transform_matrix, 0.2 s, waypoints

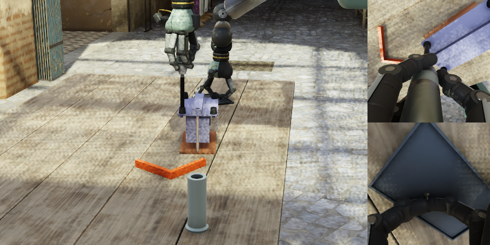R 494 -485 5, 4 -2 -100, 98 -17 4, 0, tips 0 -8 128, 23 90 139, 0 4 130, -23 97 134. L 509 92 253, 0 1 -100, -50 -87 -1, 24, tips 0 17 144, 23 1 145, 0 -25 147, -23 4 143. Camera 193 1647 568, 19 -94 -29, -98 -20 -1
right matrix: 0.170 0.985 0.040 0.494 0.985 -0.169 -0.016 -0.485 -0.009 0.042 -0.999 0.005; gripper: 0.000; thumb: 0.000 -0.008 0.128; index: 0.023 0.090 0.139; middle: 0.000 0.004 0.130; ring: -0.023 0.097 0.134
left matrix: 0.867 -0.498 -0.003 0.509 -0.498 -0.867 0.011 0.092 -0.008 -0.008 -1.000 0.253; gripper: 0.024; thumb: 0.000 0.017 0.144; index: 0.023 0.001 0.145; middle: 0.000 -0.025 0.147; ring: -0.023 0.004 0.143

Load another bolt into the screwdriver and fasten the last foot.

right matrix: 0.170 0.985 0.035 0.494 0.985 -0.170 -0.014 -0.485 -0.008 0.037 -0.999 0.005; thumb: 0.000 -0.006 0.127; index: 0.023 0.094 0.135; middle: 0.000 0.000 0.127; ring: -0.023 0.095 0.136
left matrix: 0.867 -0.498 -0.004 0.510 -0.498 -0.867 0.016 0.094 -0.012 -0.011 -1.000 0.248; gripper: 0.009; thumb: 0.000 -0.001 0.137; index: 0.023 0.001 0.146; middle: 0.000 0.000 0.138; ring: -0.023 0.003 0.143
